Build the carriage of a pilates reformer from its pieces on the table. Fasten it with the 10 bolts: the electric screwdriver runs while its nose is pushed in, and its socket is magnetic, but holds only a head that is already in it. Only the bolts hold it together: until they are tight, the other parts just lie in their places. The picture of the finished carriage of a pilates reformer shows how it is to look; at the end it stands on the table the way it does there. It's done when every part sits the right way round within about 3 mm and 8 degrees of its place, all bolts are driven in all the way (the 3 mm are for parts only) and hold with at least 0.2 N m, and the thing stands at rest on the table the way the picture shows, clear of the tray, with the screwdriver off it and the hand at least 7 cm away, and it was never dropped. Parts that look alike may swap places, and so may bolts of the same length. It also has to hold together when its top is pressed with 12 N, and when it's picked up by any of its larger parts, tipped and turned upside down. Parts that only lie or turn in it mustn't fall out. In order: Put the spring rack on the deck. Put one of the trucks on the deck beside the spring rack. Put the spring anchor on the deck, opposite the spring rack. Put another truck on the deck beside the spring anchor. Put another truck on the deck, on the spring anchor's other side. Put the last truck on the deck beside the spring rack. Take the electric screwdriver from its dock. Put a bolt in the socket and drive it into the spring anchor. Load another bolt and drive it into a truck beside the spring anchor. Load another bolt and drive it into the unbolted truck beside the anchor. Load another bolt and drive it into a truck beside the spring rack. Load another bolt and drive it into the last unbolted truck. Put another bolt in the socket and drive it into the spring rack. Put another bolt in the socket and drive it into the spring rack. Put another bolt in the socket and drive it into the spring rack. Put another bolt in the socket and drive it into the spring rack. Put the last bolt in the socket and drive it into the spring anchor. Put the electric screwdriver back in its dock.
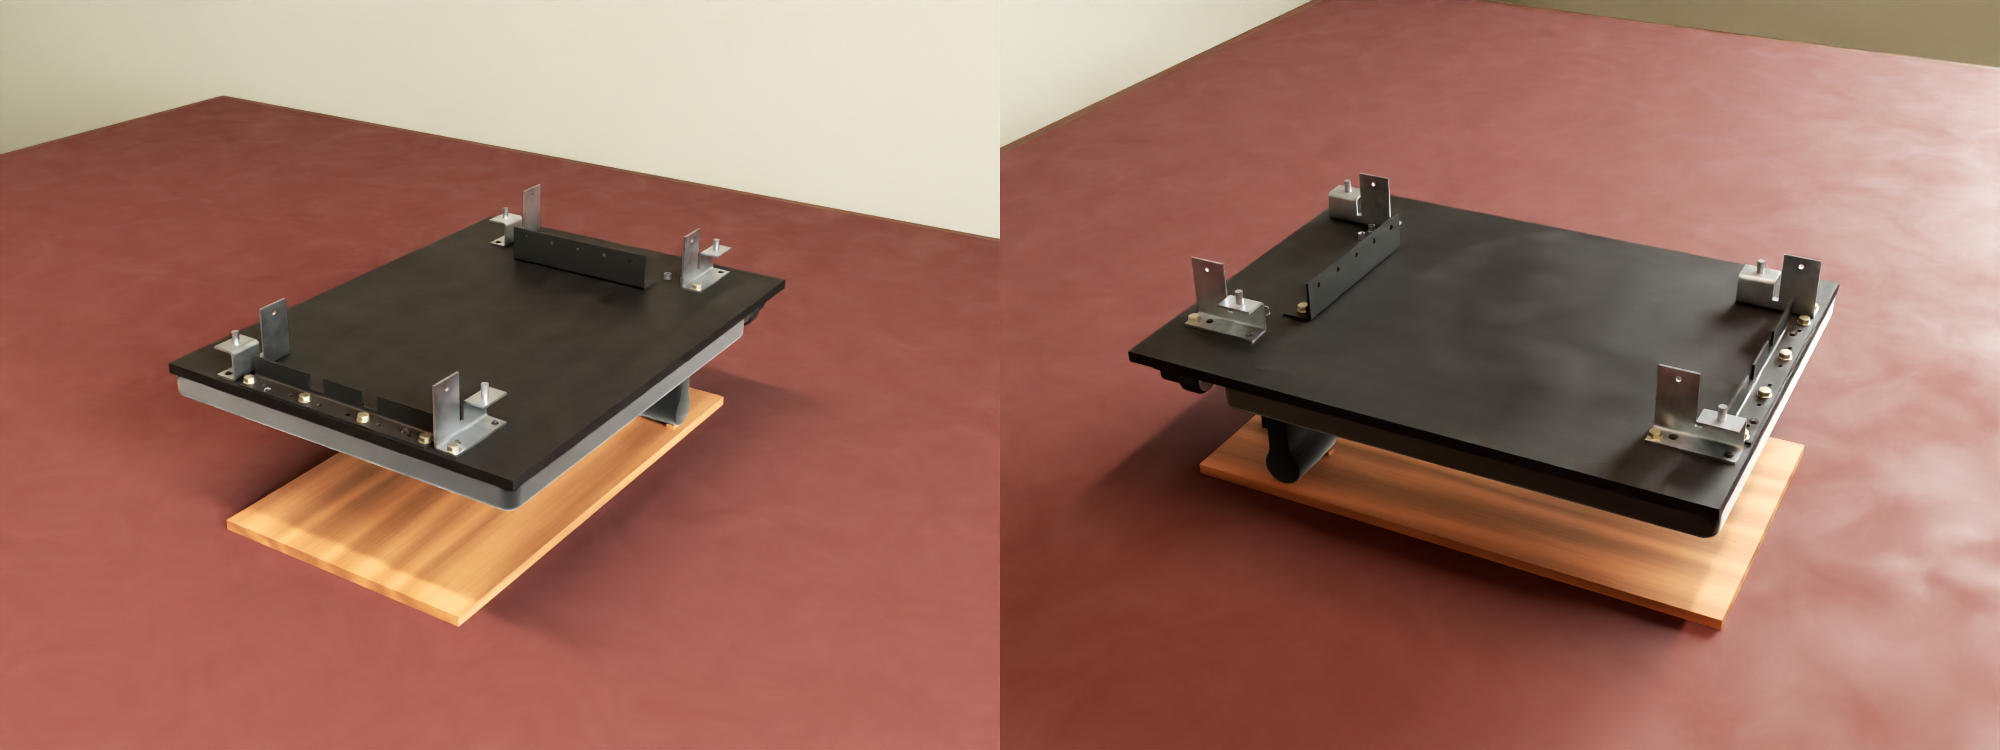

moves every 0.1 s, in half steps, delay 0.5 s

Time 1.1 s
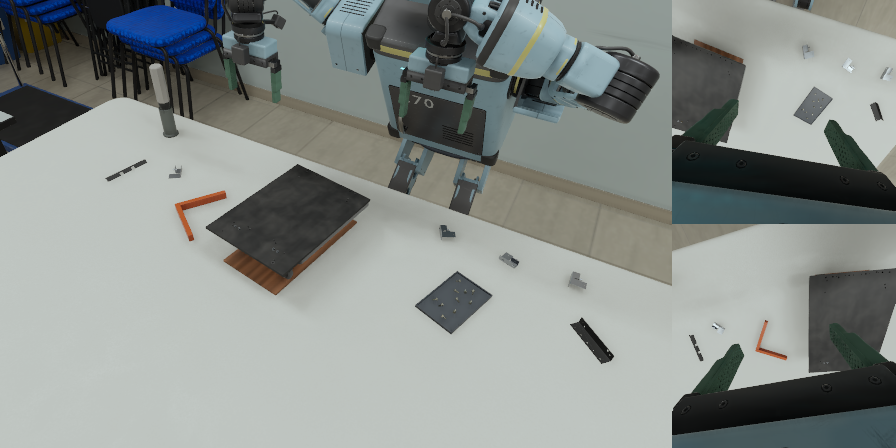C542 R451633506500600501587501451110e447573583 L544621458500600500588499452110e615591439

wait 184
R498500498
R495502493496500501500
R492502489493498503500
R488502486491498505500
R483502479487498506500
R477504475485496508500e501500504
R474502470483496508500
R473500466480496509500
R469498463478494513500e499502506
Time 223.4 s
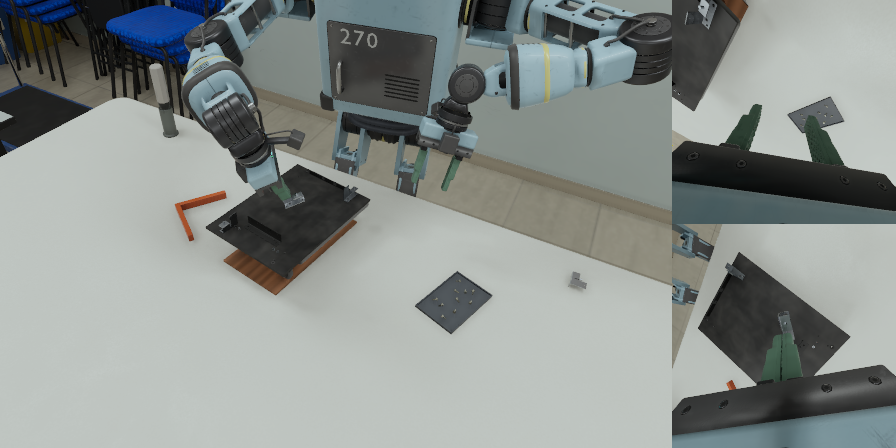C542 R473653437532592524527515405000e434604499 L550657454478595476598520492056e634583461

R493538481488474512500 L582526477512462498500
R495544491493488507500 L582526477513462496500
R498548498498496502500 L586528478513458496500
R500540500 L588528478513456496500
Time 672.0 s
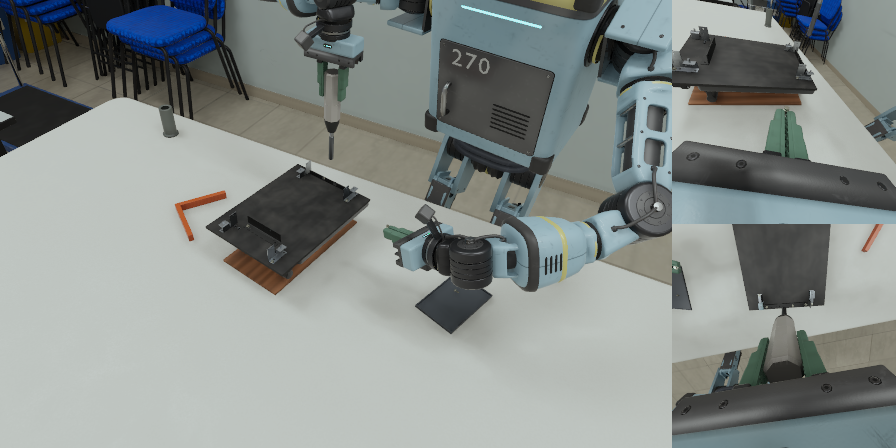C542 R497623485500600500412500548033e461584551 L526669431445538575581500559002e629635409

R547498414
R547498414
R544500417
R541498423
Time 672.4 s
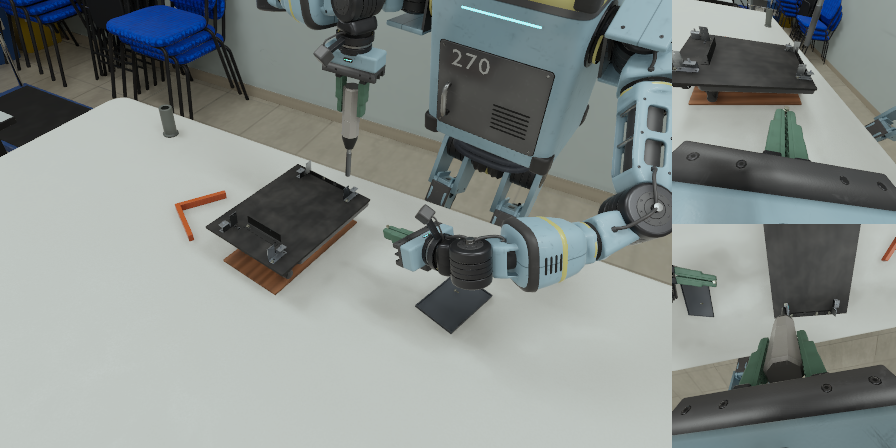C542 R506622466500600500413500548033e466582530 L526669431445538575581500559002e629635409

R535496436
R524496457
R514498476
R503498490
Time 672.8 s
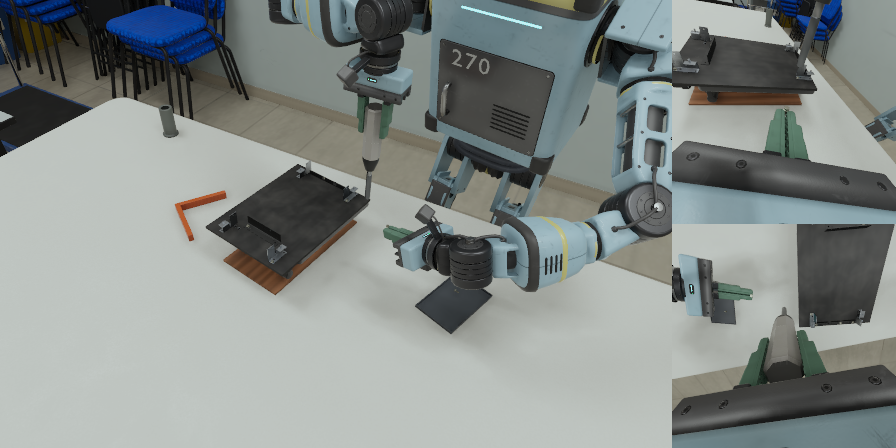C542 R516623447500600500412500548033e475581510 L526669431445538575581500559002e629635409

hold
hold
hold
hold
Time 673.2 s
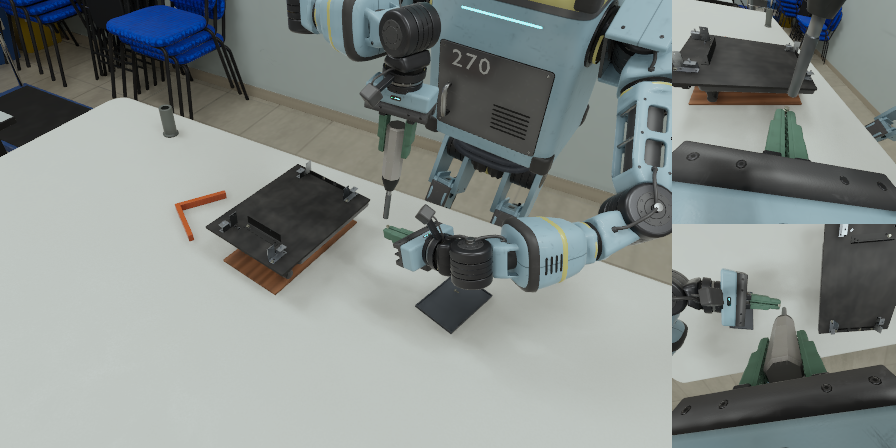C542 R524623433500600500412500548033e485581498 L526669431445538575581500559002e629635409

hold
hold
hold
hold
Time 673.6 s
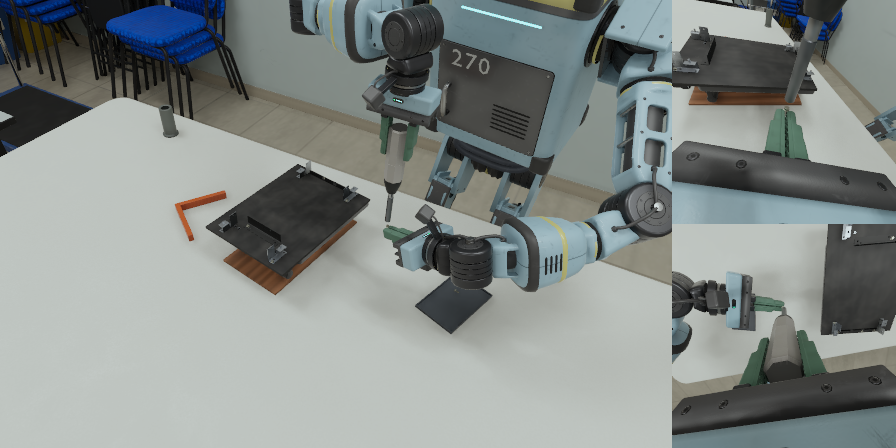C542 R525623432500600500412500548033e486580497 L526669431445538575581500559002e629635409

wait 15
L498496502
L497492504
L498490502
L500492500
L500492500
L500494500
L500496500
L500498500
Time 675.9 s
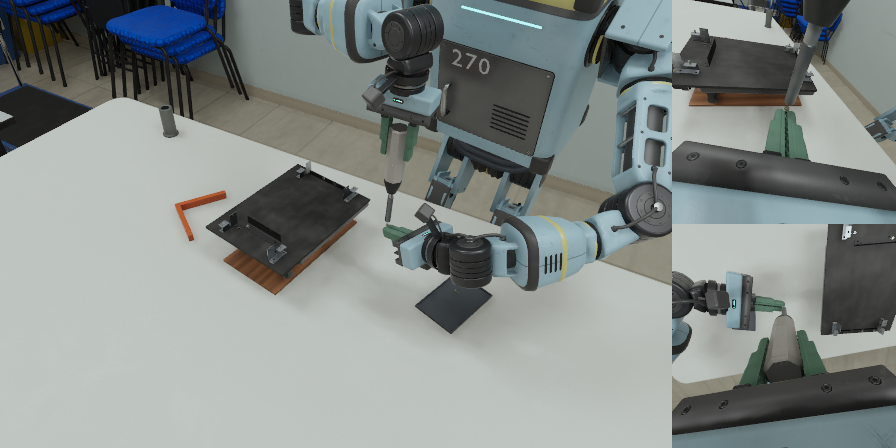C542 R525623432500600500412500548033e486581497 L525668431445538575581500559002e629635409

L500498500
hold
L502498502
hold
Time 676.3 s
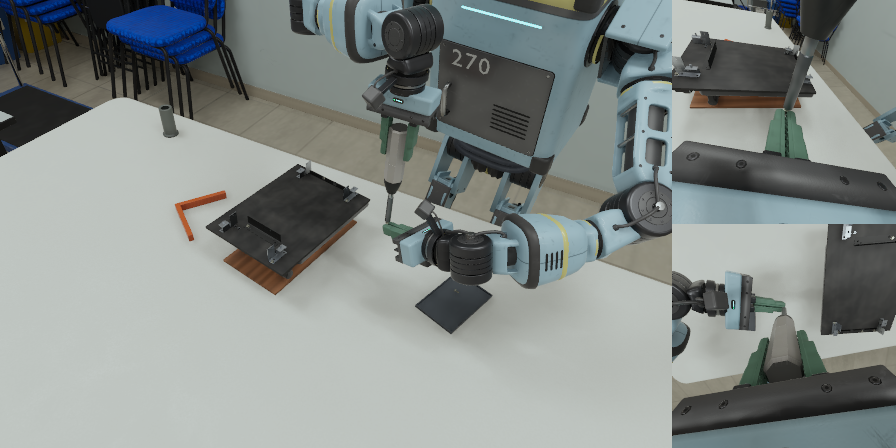C542 R525623432500600500412500548033e486581497 L525666431445538575581500559002e629634408

L500496500
hold
hold
hold
hold
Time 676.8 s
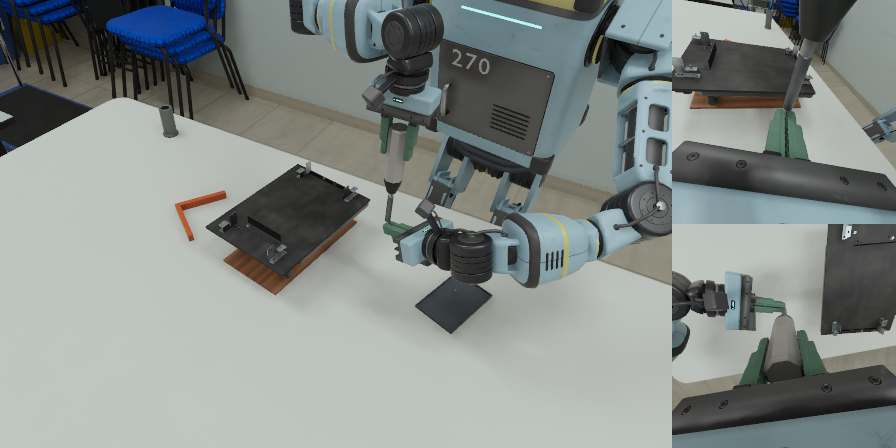C542 R525622432500600500412500548033e486580497 L525666431446538575581500559002e629634408

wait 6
R502498500500492500500
R502500500500482500500
R502500500500470500500 L502496500
R502500500500460498500
R500500500500446500500
R502500500500430500500
R502500500500422500500
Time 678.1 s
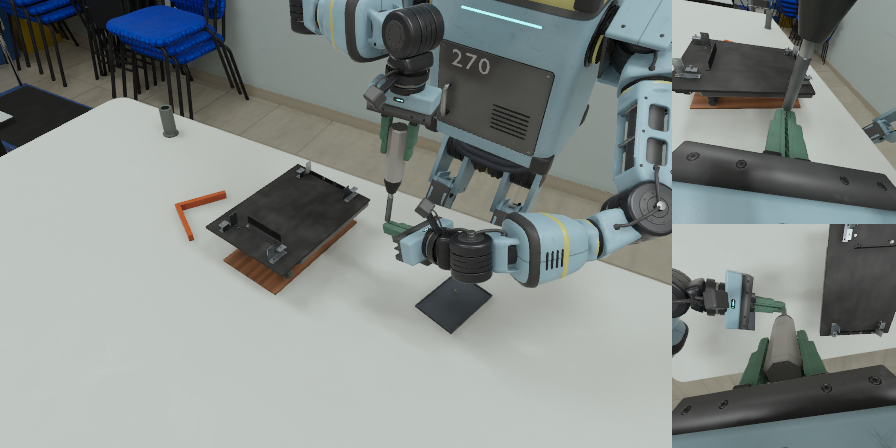C542 R525622432500600500410500545033e486580497 L525666431446538575581500559002e629634408

R502500500500422500500
R502500500500430500500 L500500500
R502500500500444500500
R502498500500458500500
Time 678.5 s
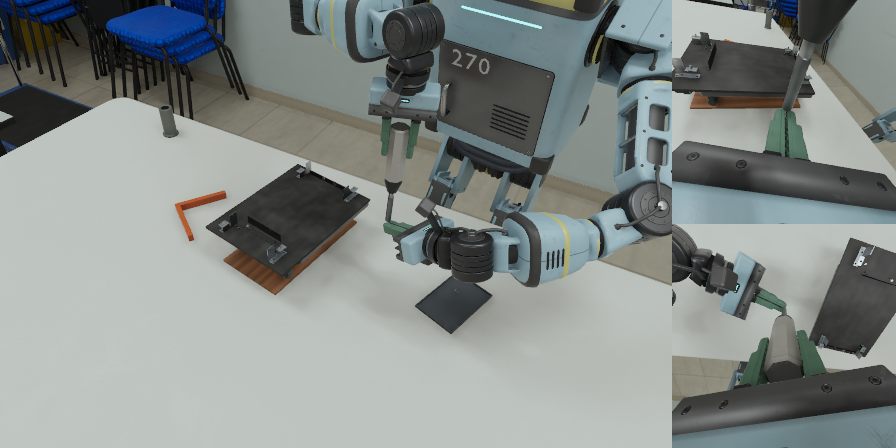C542 R525622432500600500401500510034e486581497 L525666431446538575581500559002e630634408

R502498500500470498500
R500498500500482498500
hold
hold
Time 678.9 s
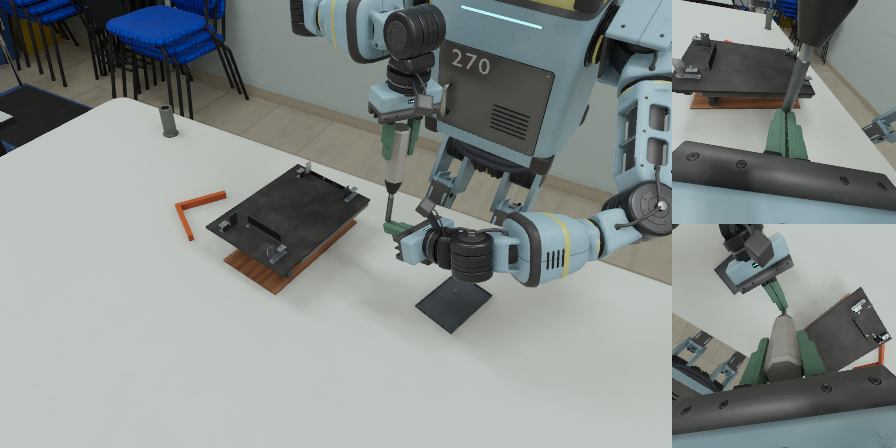C542 R525623432500600500410500456034e486581497 L525665431445538575581500559001e630634408

hold
hold
hold
hold
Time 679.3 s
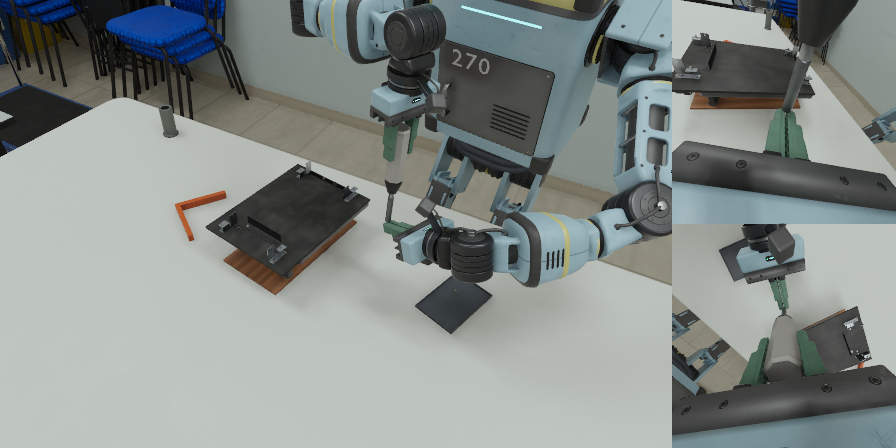C542 R525623432500600500420500440033e486581497 L525665431445538575581500559002e630634408

L500500502500500500515
L500500502500500500508
hold
L500502500
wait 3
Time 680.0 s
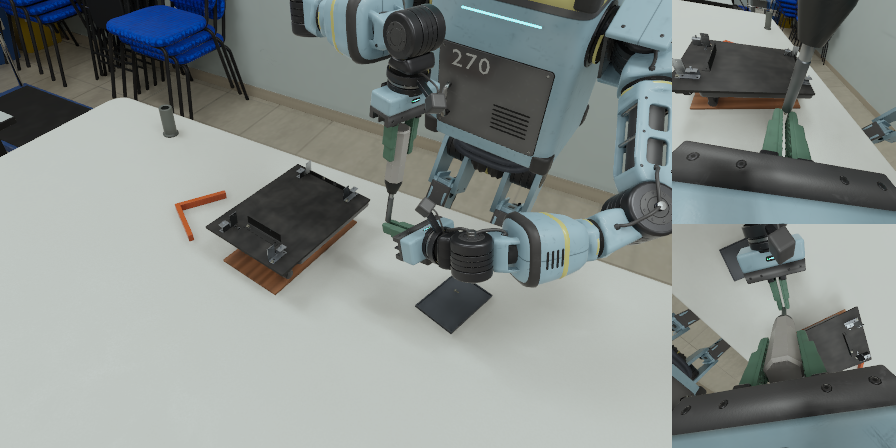C542 R525623432500600500420500440033e486581497 L525665432446538575581500559011e630634408

hold
R502496500500506500500 L502502498
R502496500500518500500 L505508497
R500498500500536500500 L507512493
R498498500500558500500 L510512489
R498498500500578500500 L512508484
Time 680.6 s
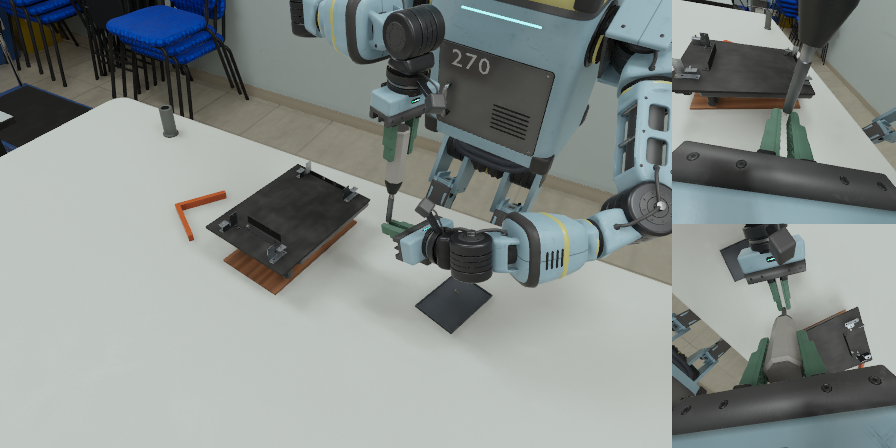C542 R525623432501600500420501440033e486582497 L525666432446538575581500559009e629634408

R498498500500592500500 L515504478
R500498500500590500500 L515500478
R500496498500578500500 L512496484
R500496498500560500500 L507496491
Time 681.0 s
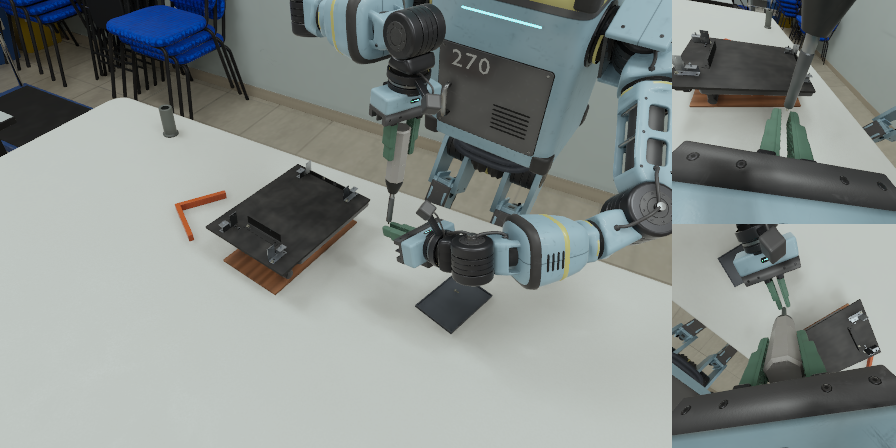C542 R525623432501600500412501452034e486581497 L526667431446538575581500559009e630634408

R500498500500542500500
R500498500500528500500
hold
hold
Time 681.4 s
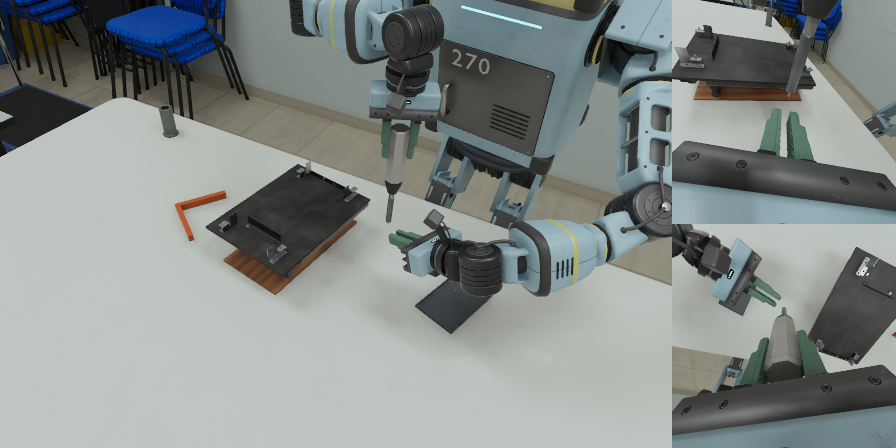C542 R525623432501600500401501514034e486581497 L529668426446538575581500559009e632634408

hold
hold
hold
hold
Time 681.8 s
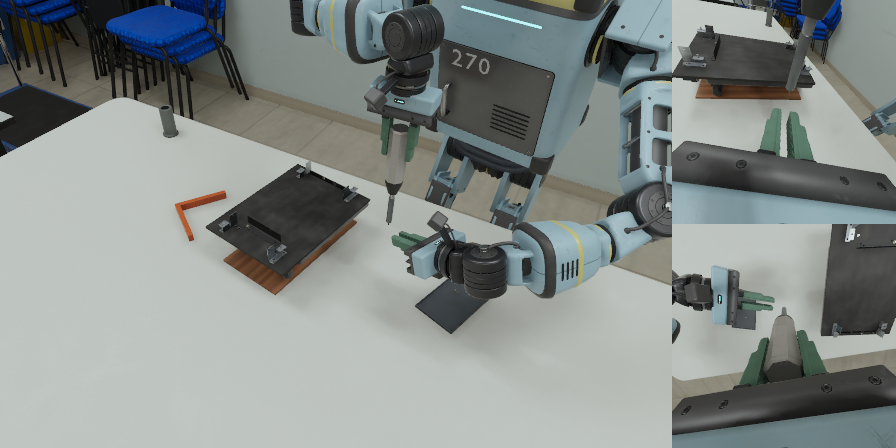C542 R525623431501600500412501547033e486581497 L530668425446538575581500559009e632634408

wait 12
R497498504 L502502500498500498500
R494498515 L510508499492498489500
R488496529 L520518499483496477500
R482494542 L536530499473492462500
R476496555 L551538497463488446500
R467496572e453496558 L562544493454486439500
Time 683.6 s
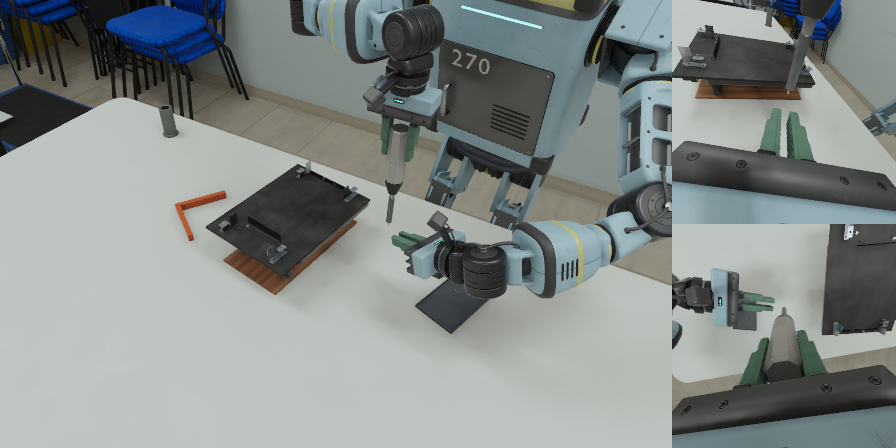C542 R525623431501600500412501548033e486581497 L530668425446538575581500559009e632634408

R462498583 L566548491449482436500
R459498589 L570548490445478435500
R461494591 L566540487444476441500
R459496591 L560536488448478452500
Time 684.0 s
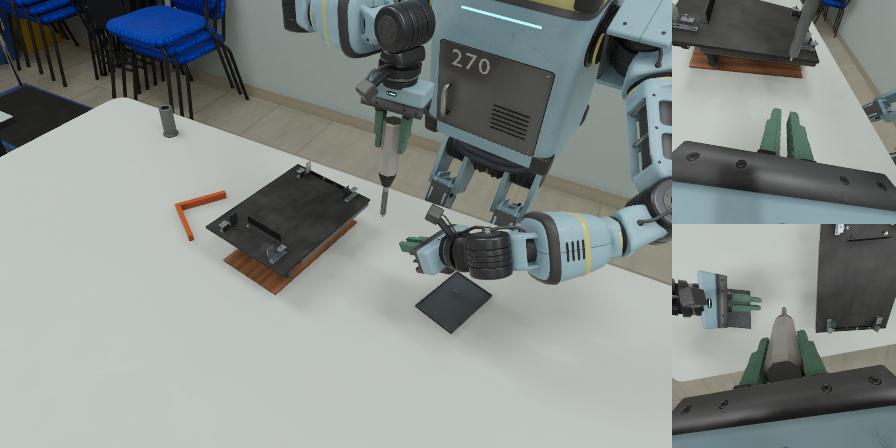C542 R522622439501600499412501548033e482581501 L536673425454561564577492563009e636629404

R459500589502502500500 L554534490457480462500
R464500582 L552538491466484469500e469498506
R467500572 L549540495475490478500
R468508566 L540540500486496488500
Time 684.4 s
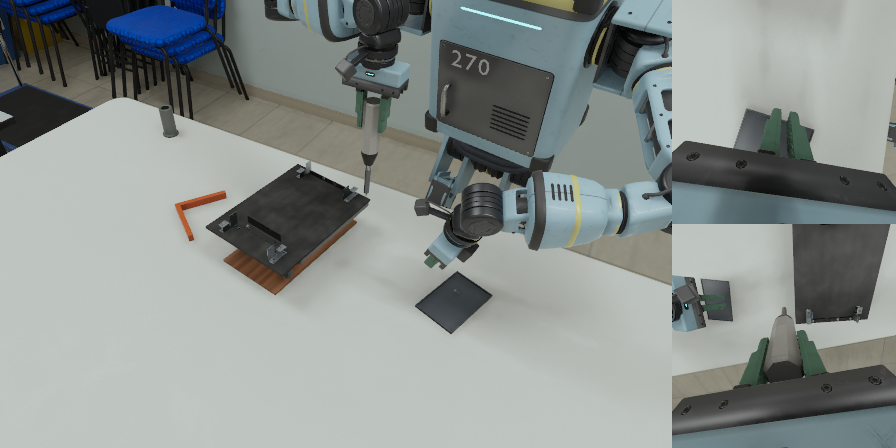C542 R514622457501600499412501548033e471582517 L551683423485595528561487578009e635616398

R474518557 L530538502495498495500
R482528540 L518528501
R491538521 L510516501
R497542508 L504508501
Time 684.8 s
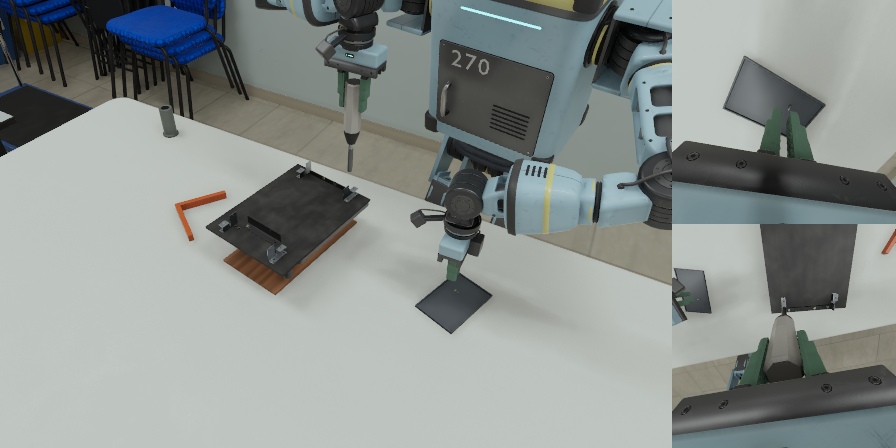C542 R505622476501600499413501549033e464583536 L563691421509600498547498588009e628613398

R500540502
R500532502
R500522502
R500514500e500500502
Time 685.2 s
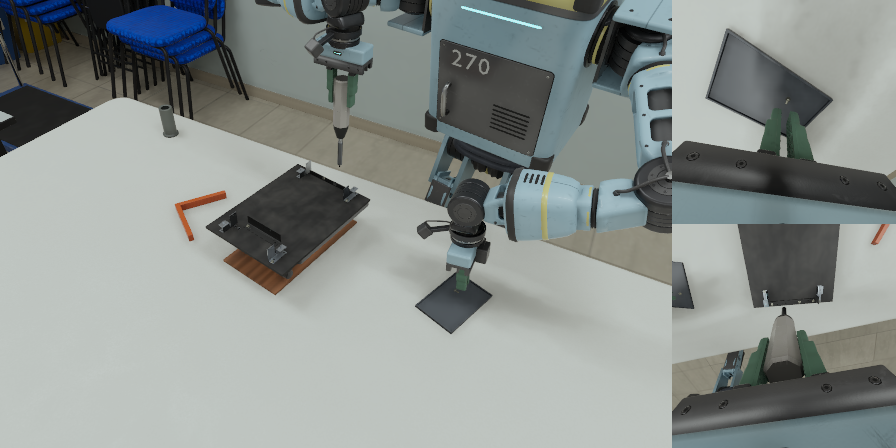C542 R500628486501600500413501549033e461586551 L568698421513599493546500589009e628616399

R502510500
hold
hold
hold
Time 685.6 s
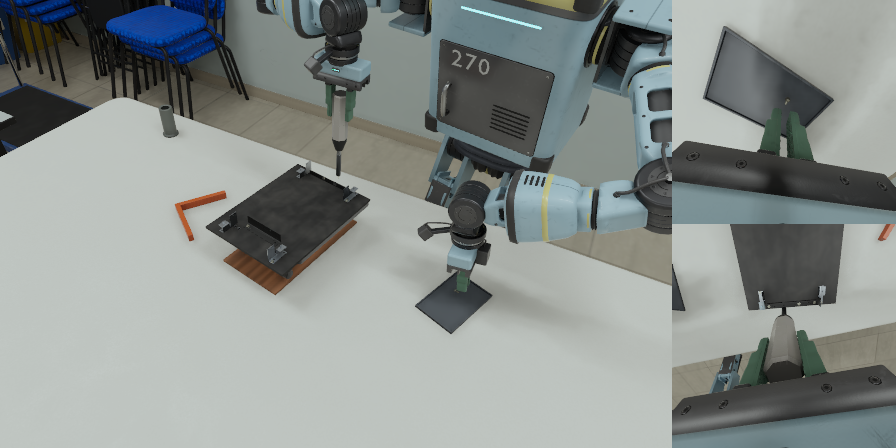C542 R500636487501600500413501549033e461590553 L569698421513599493546500589009e629617399

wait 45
R500498498
R498500498 L502504500500502500500
R498504498 L502510498500504500500
R498504498 L502514498500506500500
R498502498500498502500 L500516500500508500500
L500520502500506500500
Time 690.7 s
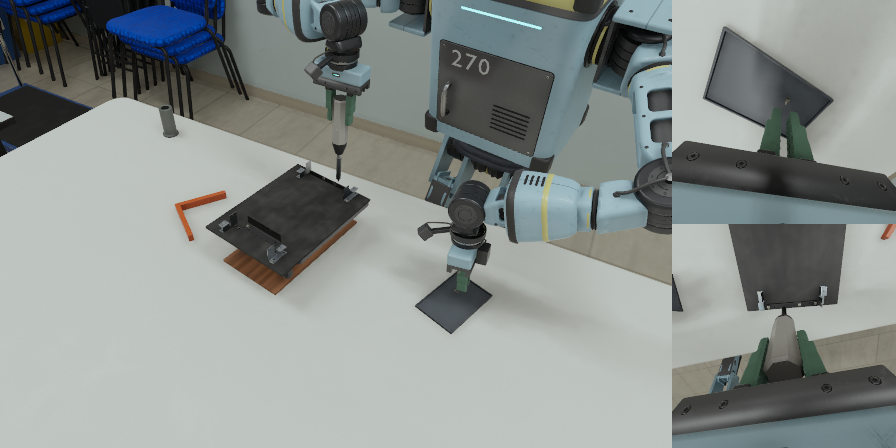C542 R500638487501600500413501549033e461591553 L569698421512599493546500589009e629617399

R500498500500500500500 L500520502
L500514500500502500500
L500508498
hold
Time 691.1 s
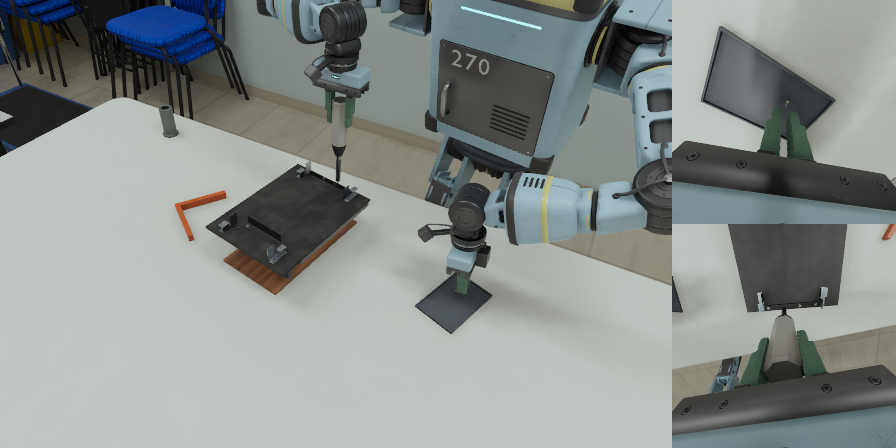C542 R500639487501600500413501549033e461591553 L569700421512599493548500588009e629617399

L502504498
L502504498500500500491
hold
hold
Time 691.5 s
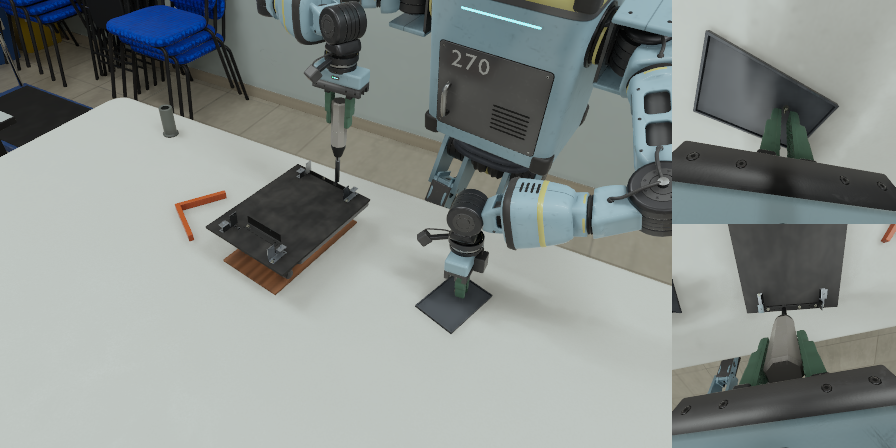C542 R500640486500600500412500548033e461591553 L569704421512599493551500586009e628619400

hold
hold
hold
hold
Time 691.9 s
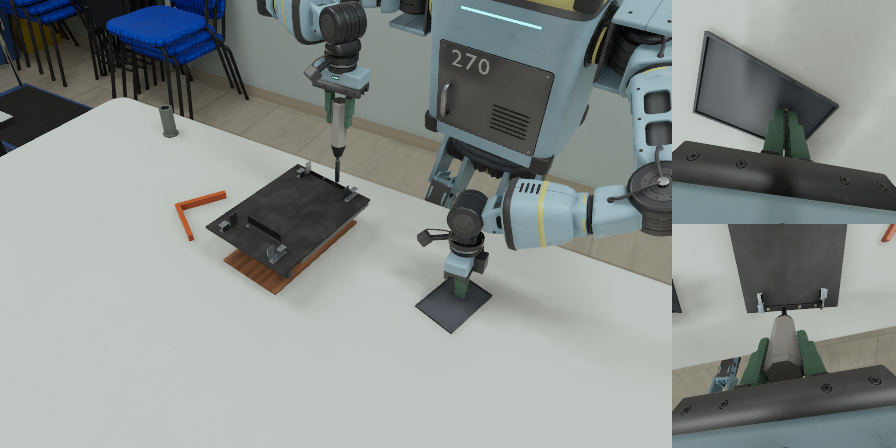C542 R500640487500600500412500548033e461591553 L569704421512599493552500586002e628619400

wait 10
L500502498
R502500498 L500498500
L500488498
L500474498
L500462500
R500500502 L502456502
L502464502
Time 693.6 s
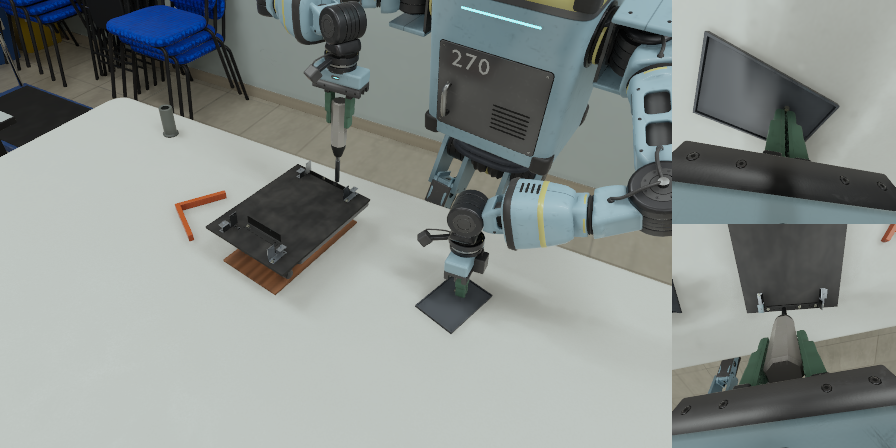C542 R500640486500600500412500548033e461591553 L569704421512599493552500586002e628619400

L500478500
L500490500
R500498498 L500496500
hold
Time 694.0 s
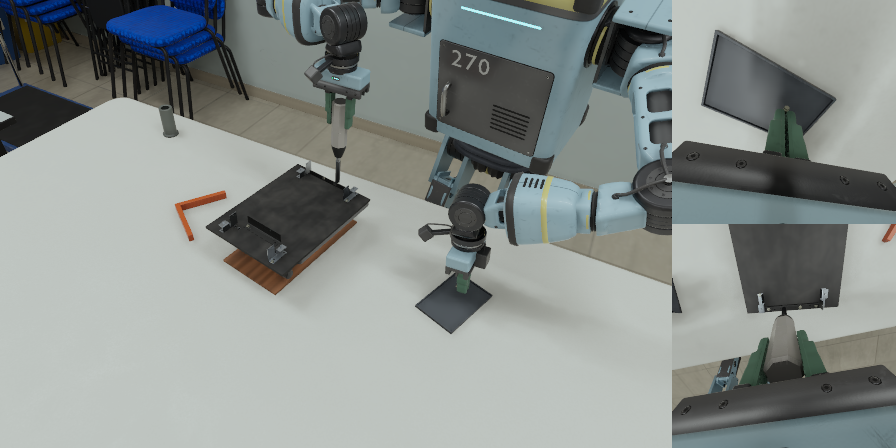C542 R500640486500600500412500548033e461591553 L569699421512599493551500586002e629617399

R500500500
hold
hold
hold
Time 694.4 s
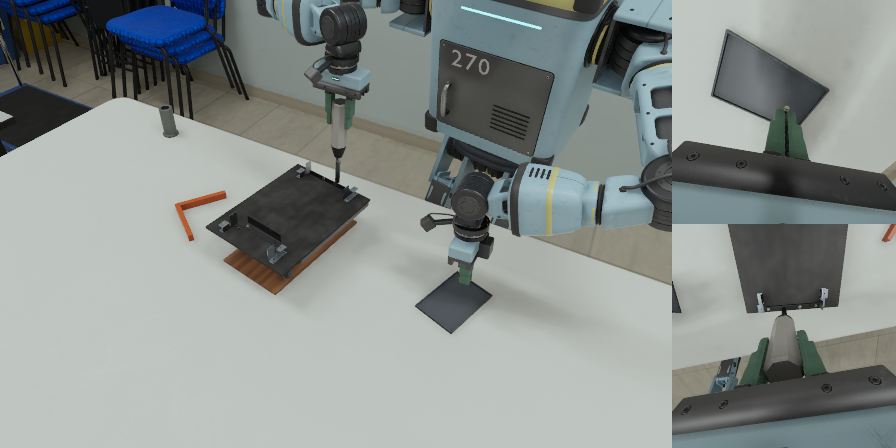C542 R500640486500600500412500548033e461592553 L569693421512599493551500586002e630614398

hold
hold
hold
hold
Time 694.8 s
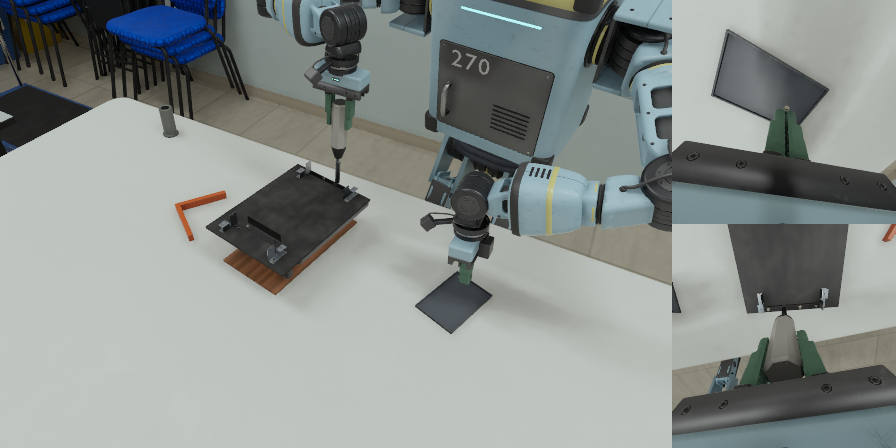C542 R500640486500600500412500548033e461592553 L569693421512599493551500586002e630614398

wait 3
R500498500 L498498502504500503500
R500500500 L490496501507502507500
L477490503516506514500
R500502500 L459482506531512525500
R500504500 L440474508544516535500
R500506500 L426466512554518546500
R500506498 L422460511555518552500
R500508500 L426458508549516552500
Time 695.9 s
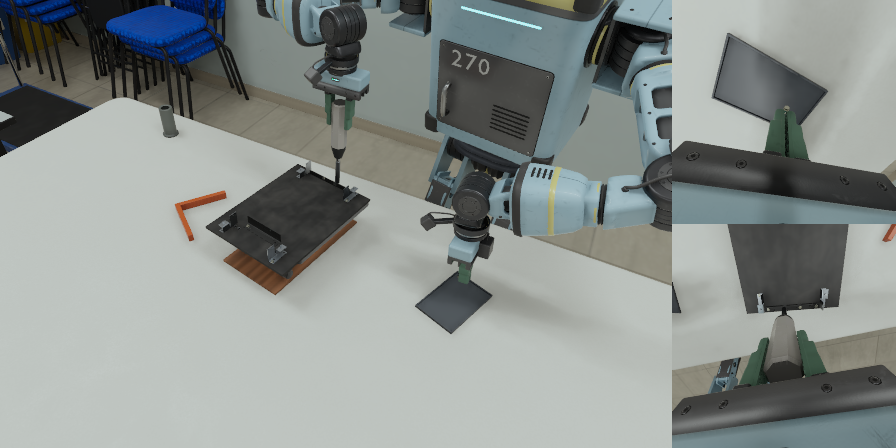C542 R500641486500600500412500548033e461592553 L568693421510599495552499585002e631614398

R500510500 L432458506545514551500
R500510500 L436458507543512553500
R500510500 L436458509541510552500
R500510500 L435458515538510548500
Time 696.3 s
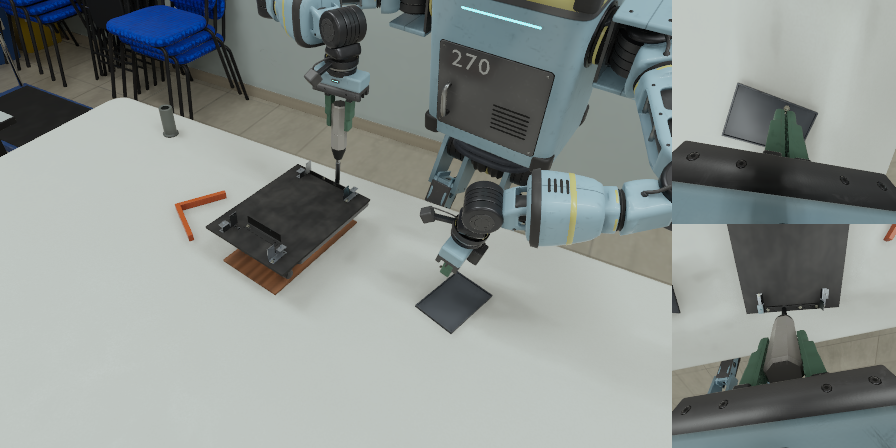C542 R500641486500600500412500548033e461592553 L556687423487596526563488577002e636615398

L440462522531508541500
L454470526520504527500
L468478524510500514500
L482486516503500507500
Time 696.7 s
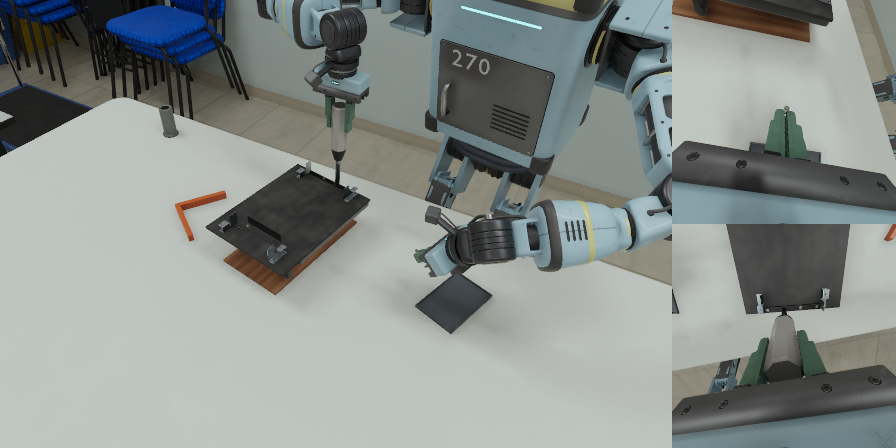C542 R500642486500600500412500548033e461593553 L541679425459570559576490565002e638624401

L491494509
hold
hold
hold
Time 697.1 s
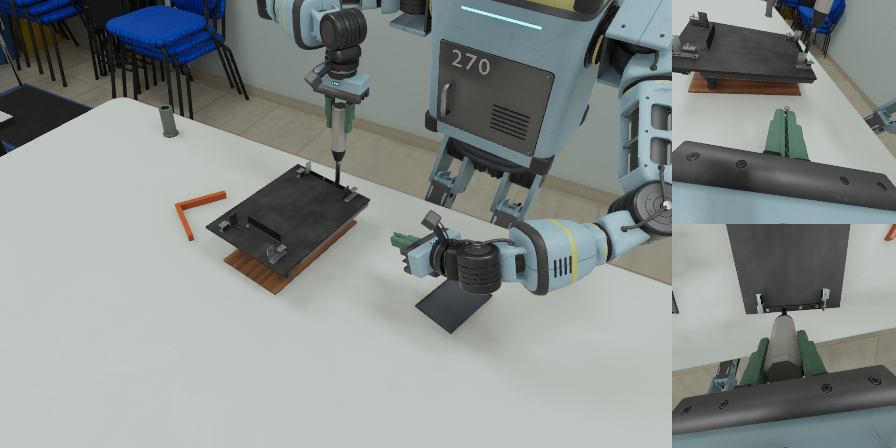C542 R500642486500600500412500548033e461593553 L528671429446540574581499559002e631634407

L500500500
hold
hold
hold
